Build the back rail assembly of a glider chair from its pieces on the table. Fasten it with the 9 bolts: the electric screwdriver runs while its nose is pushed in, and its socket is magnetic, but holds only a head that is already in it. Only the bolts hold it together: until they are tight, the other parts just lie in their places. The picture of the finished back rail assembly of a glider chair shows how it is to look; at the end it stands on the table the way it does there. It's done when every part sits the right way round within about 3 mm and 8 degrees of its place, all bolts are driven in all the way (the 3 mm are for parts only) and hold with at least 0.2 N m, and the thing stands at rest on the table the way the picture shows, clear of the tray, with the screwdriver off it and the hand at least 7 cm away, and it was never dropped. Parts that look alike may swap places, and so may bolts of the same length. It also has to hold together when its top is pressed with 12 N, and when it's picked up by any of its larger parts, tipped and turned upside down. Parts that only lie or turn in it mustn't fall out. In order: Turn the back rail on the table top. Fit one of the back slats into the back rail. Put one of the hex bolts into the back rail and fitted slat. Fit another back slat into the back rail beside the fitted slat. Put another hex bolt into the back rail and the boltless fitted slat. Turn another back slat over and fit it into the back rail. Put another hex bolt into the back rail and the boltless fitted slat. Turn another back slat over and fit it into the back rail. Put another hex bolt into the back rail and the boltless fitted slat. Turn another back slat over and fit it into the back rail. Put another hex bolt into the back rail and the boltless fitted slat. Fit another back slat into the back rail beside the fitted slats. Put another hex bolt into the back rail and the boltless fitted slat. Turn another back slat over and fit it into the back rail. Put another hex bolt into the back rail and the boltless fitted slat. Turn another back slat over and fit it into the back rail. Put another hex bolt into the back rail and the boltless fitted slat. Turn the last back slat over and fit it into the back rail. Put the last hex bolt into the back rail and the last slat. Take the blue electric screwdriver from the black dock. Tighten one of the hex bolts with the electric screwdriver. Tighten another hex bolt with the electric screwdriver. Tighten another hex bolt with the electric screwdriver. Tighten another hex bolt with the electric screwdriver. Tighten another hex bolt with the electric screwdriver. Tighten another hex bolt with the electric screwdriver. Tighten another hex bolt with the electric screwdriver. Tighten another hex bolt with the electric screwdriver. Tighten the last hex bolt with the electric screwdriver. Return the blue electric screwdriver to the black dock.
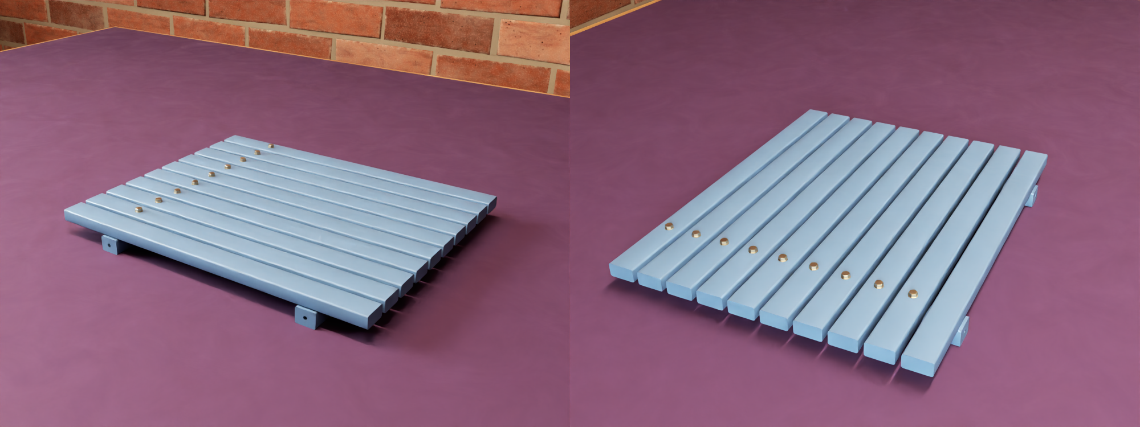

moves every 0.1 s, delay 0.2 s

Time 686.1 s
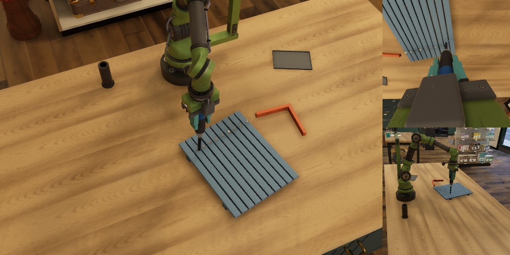C555 R502741426500600499416499446032e497661501

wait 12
R499501500
R497502502
R496503503
R496503503
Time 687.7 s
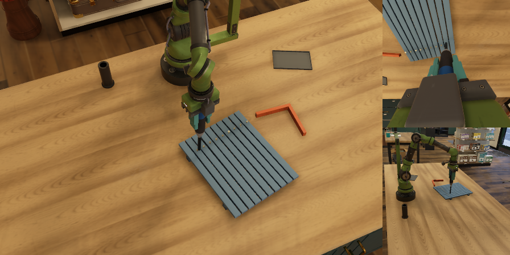C555 R502742426500600499416499446032e496661501

R497502502
R499500501
hold
hold
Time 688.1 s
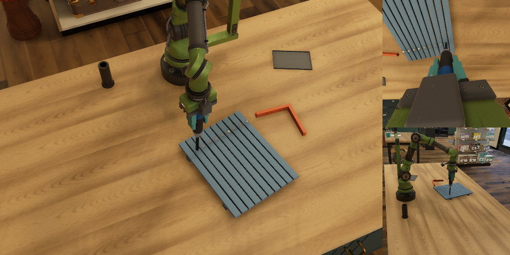C555 R501743427500600499416499446032e496660502

hold
hold
R501499500
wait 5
R500499501
hold
R500499501
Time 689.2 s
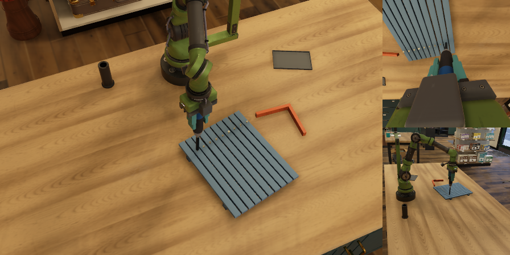C555 R501743428500600499416499446032e496660502

hold
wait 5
R500501500
R500503500
R500503500
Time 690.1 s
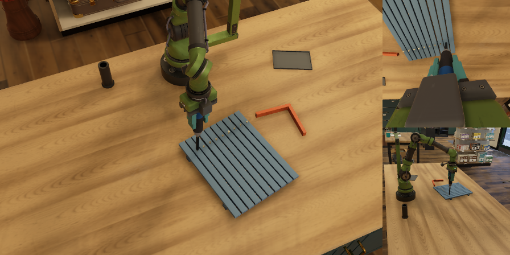C555 R501743428500600499416499446032e496660502

hold
R500501500
R500502500
R500502500
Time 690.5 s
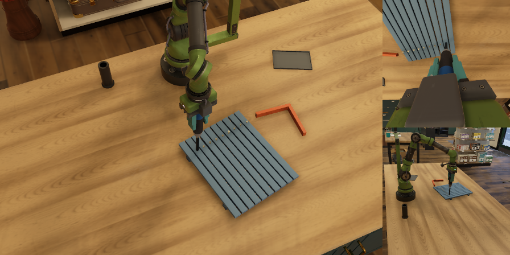C555 R501744428500600499416499446032e496661502

R500503500
hold
R500503500
hold
